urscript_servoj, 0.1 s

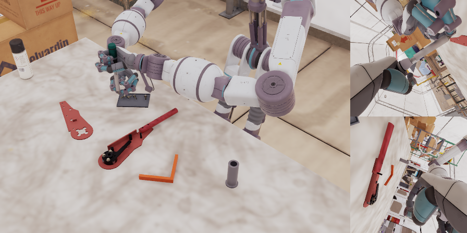R joints 10 53 -19 112 -53 31 17, 594 -204 953, 90 38 -21, -37 93 5, 0, tips 26 49 133, 27 68 135, 9 55 79. L joints 76 28 -90 108 -49 -17 26, 661 -235 1116, 88 -48 3, 48 87 -5, 0, tips 47 -77 128, 30 -52 80, 7 -50 80. Torso joints 547. Base. Camera 1337 900 1970, -52 -54 -66, -70 71 -3
servoj([0.1662, 0.9182, -0.3342, 1.9614, -0.9304, 0.5411, 0.3036]) # right
rq_move(255) # right
set_thumb([0.026, 0.049, 0.133]) # right
set_index([0.027, 0.068, 0.135]) # right
set_middle([0.009, 0.055, 0.079]) # right
servoj([1.3352, 0.4845, -1.5640, 1.8790, -0.8633, -0.2896, 0.4493]) # left
rq_move(255) # left
set_thumb([0.047, -0.077, 0.128]) # left
set_index([0.030, -0.052, 0.080]) # left
set_middle([0.007, -0.050, 0.080]) # left
set_torso([0.547])
set_base([0.000, 0.000, 0.0000])

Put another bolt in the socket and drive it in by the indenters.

servoj([0.1670, 0.9227, -0.3363, 1.9641, -0.9319, 0.5383, 0.3093]) # right
set_thumb([0.028, 0.067, 0.122]) # right
set_index([0.031, 0.051, 0.123]) # right
servoj([1.3126, 0.4853, -1.5466, 1.8769, -0.8926, -0.2816, 0.4524]) # left
set_thumb([0.046, -0.080, 0.126]) # left
set_index([0.032, -0.059, 0.074]) # left
set_middle([0.008, -0.051, 0.079]) # left
